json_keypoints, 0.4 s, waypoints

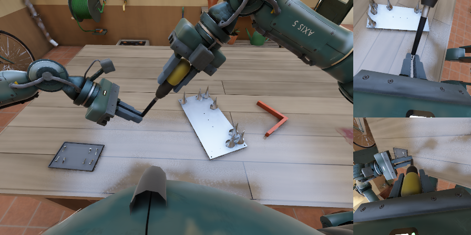R 410 -33 262, 0 61 -79, 0 -79 -61, 35. L 411 63 154, 0 -71 -71, -100 0 0, 7. Base. Camera 107 -10 481, 66 -8 -75, -13 -99 0
{"right": {"points": [409.8, -106.6, 357.3, 410.1, -11.6, 279.1, 409.9, -54.8, 245.7]}, "left": {"points": [411.0, 148.3, 238.7, 397.1, 63.4, 153.9, 424.4, 63.4, 153.8]}, "base": [0.0, 0.0, 0.000]}

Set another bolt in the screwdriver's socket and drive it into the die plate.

{"right": {"points": [408.8, -119.1, 366.2, 409.1, -39.4, 275.9, 409.0, -56.2, 263.5]}, "left": {"points": [409.5, 158.3, 235.9, 395.6, 74.8, 149.7, 424.2, 75.7, 149.0]}, "base": [0.0, -0.1, 0.000]}
